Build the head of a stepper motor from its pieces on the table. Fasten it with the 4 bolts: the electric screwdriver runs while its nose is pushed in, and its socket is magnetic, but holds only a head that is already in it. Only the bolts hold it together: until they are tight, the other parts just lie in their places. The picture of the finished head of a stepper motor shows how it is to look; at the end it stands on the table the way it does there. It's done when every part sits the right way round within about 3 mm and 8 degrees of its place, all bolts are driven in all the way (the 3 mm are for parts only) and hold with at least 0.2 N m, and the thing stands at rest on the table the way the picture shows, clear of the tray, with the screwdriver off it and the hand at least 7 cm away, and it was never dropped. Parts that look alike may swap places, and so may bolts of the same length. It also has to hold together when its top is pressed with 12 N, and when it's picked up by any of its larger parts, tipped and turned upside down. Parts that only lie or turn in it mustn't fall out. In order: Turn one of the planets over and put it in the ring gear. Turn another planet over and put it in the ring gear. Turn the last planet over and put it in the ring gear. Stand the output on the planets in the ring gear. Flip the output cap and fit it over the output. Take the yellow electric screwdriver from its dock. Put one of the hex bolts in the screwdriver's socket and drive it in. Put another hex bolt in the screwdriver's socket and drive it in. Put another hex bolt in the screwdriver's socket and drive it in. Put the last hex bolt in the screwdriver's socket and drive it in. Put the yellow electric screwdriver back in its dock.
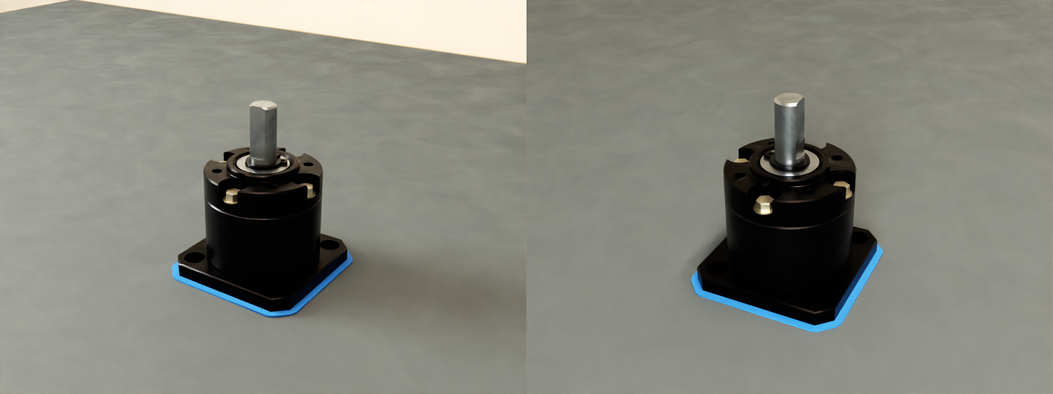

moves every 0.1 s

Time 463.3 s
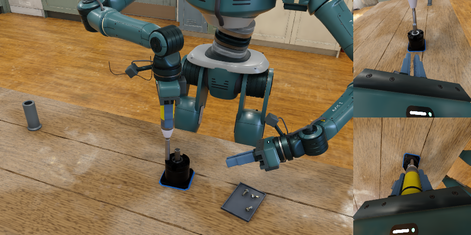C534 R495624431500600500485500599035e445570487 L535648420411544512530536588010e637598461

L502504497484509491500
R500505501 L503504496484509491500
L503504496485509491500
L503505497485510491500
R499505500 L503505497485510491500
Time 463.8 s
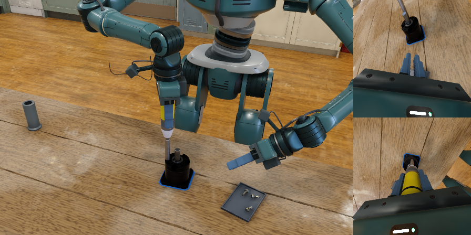C534 R495624432500600499485501599035e444570487 L537651419421561511550553569010e636594457

L503505497486511492500
L503504496486511492500
R500505501 L504505497487512491500
L504504497487512490500
L503504497488513491500
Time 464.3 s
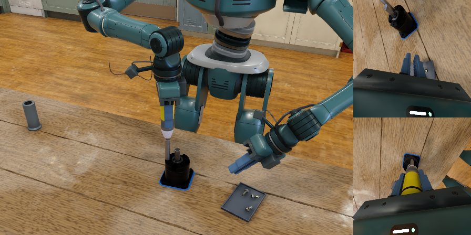C534 R495625432500600499485501599035e444570487 L538653417434575509571557542010e635591453

L503504497488514491500
R500505500 L504505497489514491500
L504504497489514491500
R500505500 L504504496489514490500
L504504497490514490500
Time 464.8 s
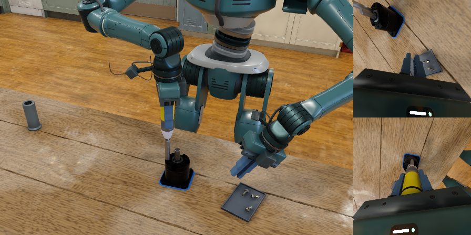C534 R495625432500600500485500599035e445571487 L540655416450586507586549510010e631589449

L504504497491515490500
R500505501 L504504498492516490500
L504503497492516490500
L504503496493516491500
R499505500 L504504496493516491500
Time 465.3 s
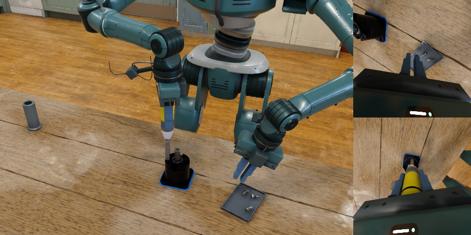C534 R495625432500600499485501599035e444571487 L542657415467594505592533478010e626587445

L504504497494516490500
R499505500 L504504497494516490500
R500505500 L504503497495517490500
L504503497496517490500
R500505501 L504503497496517489500
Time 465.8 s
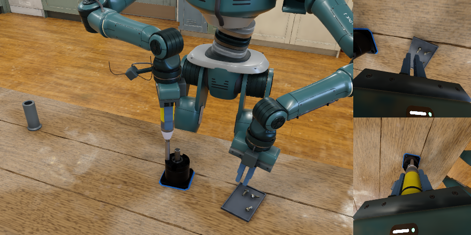C534 R495626431500600500485500599035e445571487 L544659413485599503585514449010e620586441

L504504496497516490500
L503507497498514491500
R500505500 L503510497499511493500
L502512498499508495500
R500506501 L501511498
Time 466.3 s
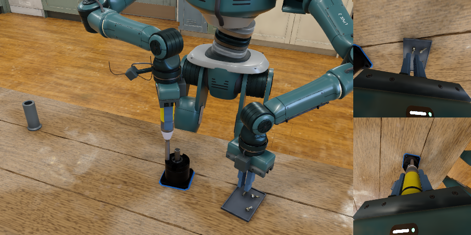C534 R495626432500600500485500599034e445571487 L546663412500600501572500431010e613586439

L501508500500501499500
R500505501 L501504500
L500502500
hold
hold
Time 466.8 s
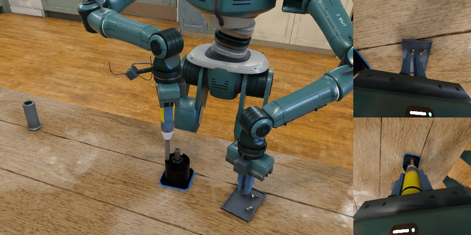C534 R495626432500600499485501599034e444571487 L546665412501600500571500430010e612587439

hold
hold
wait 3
R500504500
R500503500
R500500500
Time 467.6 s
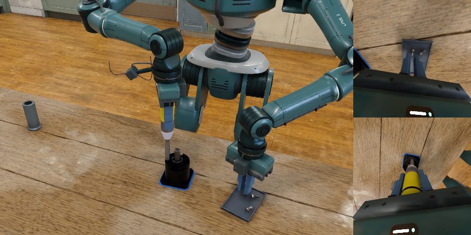C534 R495626432500600500485501599034e444571487 L546665412501600500571500430010e612587439

R500497500
R500494500
R501490500
R501483500
R501480500
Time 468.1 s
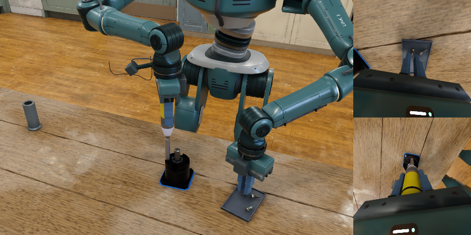C534 R495622432500600500485500599034e444569487 L546665412501600501571500430010e612587439

R500485500
R500491500
R500496500
hold
hold
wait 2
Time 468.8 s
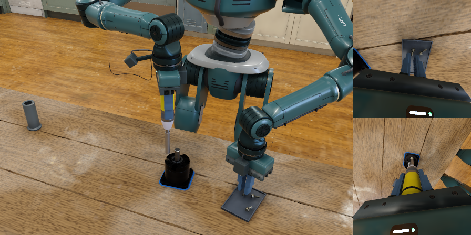C534 R495618431500600500485501599034e444567486 L546665412501600501571500430010e612587439

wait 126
L500501500
L500502500
L500505500
L501507501
L501508501
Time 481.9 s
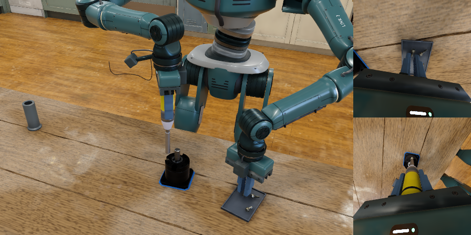C534 R495618431500600500485500599034e444567486 L547667412501600501572500430010e612587439

L500508500
L500507500
L500505500
hold
hold
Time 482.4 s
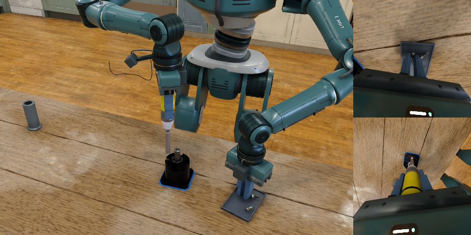C534 R495618431500600500485501599034e444567486 L547670412501600501571500430010e611588440

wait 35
L500501499500499500490
hold
hold
hold
hold
R500496500
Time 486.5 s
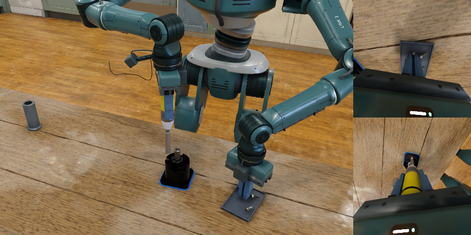C534 R495618431500600500485501599034e444567486 L547670412501600500572500431004e611588440

R500493500
R504487499 L499498501
R510483498 L500495502
R521481495 L500490501500499501500
R532483492 L499487501501497502500
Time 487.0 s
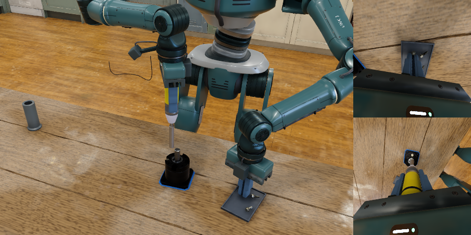C534 R499611431500600500486501599034e447564484 L547668412500600500572500431004e612588440

R543485488 L496486502503494504500
R549487485 L495488504506491506500
R547490486 L495492504508488507500
R542493489 L494495504509485508500
R530496493 L493496504509484508500
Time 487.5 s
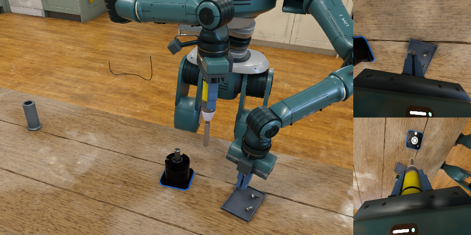C534 R522606424500600500485500599034e467560474 L544662413489599510583515446004e615587440

R518499497e518502496 L492495505510485508500
R509500499 L493495505511485508500
L493495504511485508500
L494497504511485507500
L493496503512485507500
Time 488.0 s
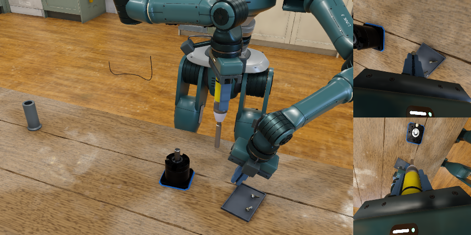C534 R528606423500600500485500599034e472560473 L540660416471593523590535475004e618588442

L493496504513486506500
L493495505514487506500
L493495505514487505500
L494495505514487505500
L494495504515487505500
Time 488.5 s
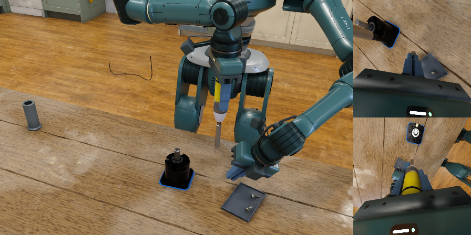C534 R527606423500600500485500599034e472560473 L537657418455582536589546508004e618591444

L494495504515488504500
L494495505516489504500
L493494504516489504500
L493494504517489503500
L493494504517490503500
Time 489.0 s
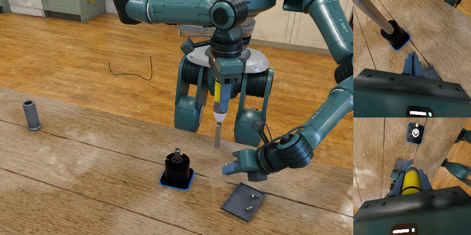C534 R527606423500600500485500599034e472560473 L534655420441566546580545539004e616595446

L494494504517490503500
L494494504517491502500
L494494504518492502500
L494494504518492502500
L494494504519492502500e493509502
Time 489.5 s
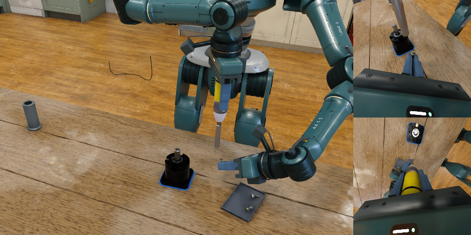C534 R527606423500600500485500599034e472560473 L530652421430547554570531564004e612598447

L494493503519493501500
L494493502519494501500
L494493503519495501500
L495494503517496501500
L496492503515497501500
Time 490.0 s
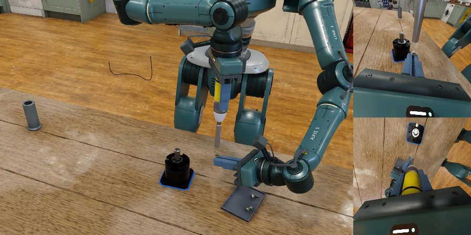C534 R527606423500600500485500599034e472561473 L528648423424527559563508578004e607601448

L497491502511498501500
R500499500 L498491501506499501500
L499493501503499500500
L500496500
hold
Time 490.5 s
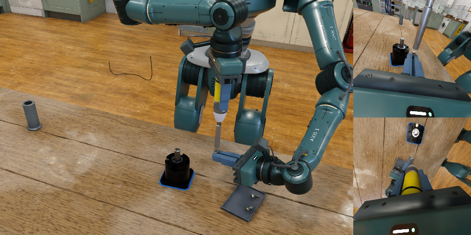C534 R527606423500600500485500599034e472561473 L527645423422519560561500580004e607602448

hold
L500499500
hold
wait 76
R500500500
R499502500
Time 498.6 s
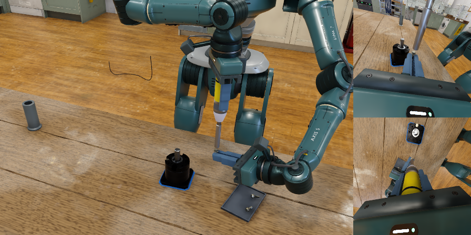C534 R527606423500600500485500599034e472561473 L527644423422519559561500580004e607602448

R499504500
R499506499
R500506500
R500506500
R500505501
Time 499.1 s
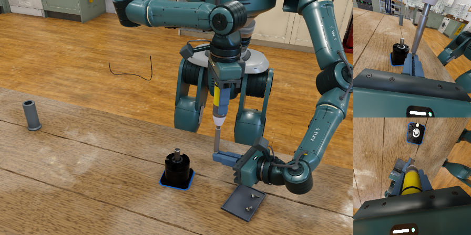C534 R527609423500600499485501599034e472562473 L527645423422520559561500580004e607602448

R499505500
R499505500
hold
hold
hold
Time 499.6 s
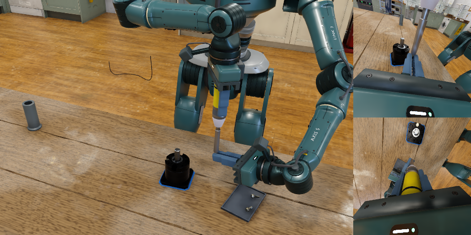C534 R527610423501600500485500599034e472563474 L527645423422520559560500580004e607602448

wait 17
R500501500
hold
hold
hold
hold
hold
hold
hold
hold
hold
hold
hold
hold
R500500500 L500499501500500501514
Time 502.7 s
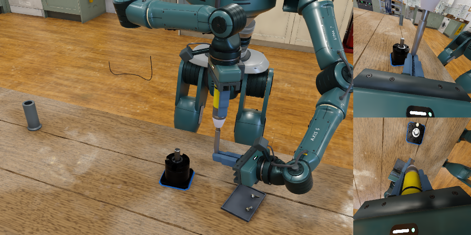C534 R527610423501600500485500599034e472563473 L527645423422520559561500580004e607602448

R500499501 L500499501500500501513
R500498500
R501498501
R501497500 L501501500
L503501499
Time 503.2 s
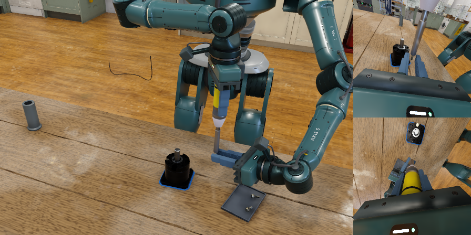C534 R527610423500600500485500599034e472562474 L527644423422519559561500580017e607602449

L504501497
L507500495
L510500493
R499496500 L511500492
R498494501 L509500494
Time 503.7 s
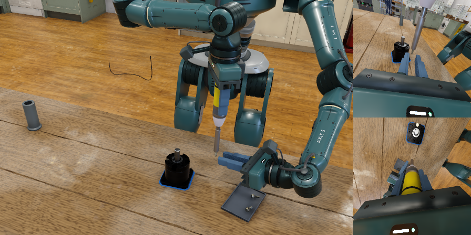C534 R527609423500600500485501599034e472562473 L531644420422519559560500580017e607601448

R492494502 L504500497
R484498504
R473506506
R466514509
R467519509
